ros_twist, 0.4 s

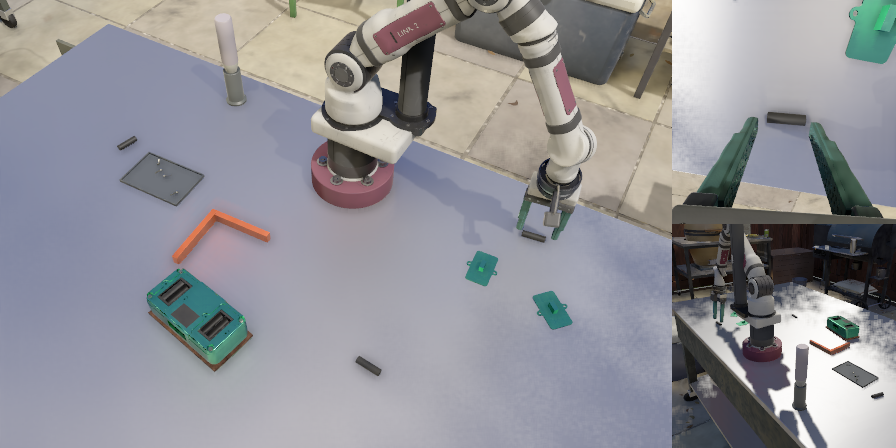R -37 381 34, -14 -2 -99, 15 -99 0, 54. Camera 783 442 936, -54 -34 -77, -52 86 -1

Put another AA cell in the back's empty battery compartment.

twist: {linear: {x: 0.003, y: -0.005, z: -0.029}, angular: {x: 0.00, y: 0.00, z: 0.00}}
gripper: {position: 0.054}
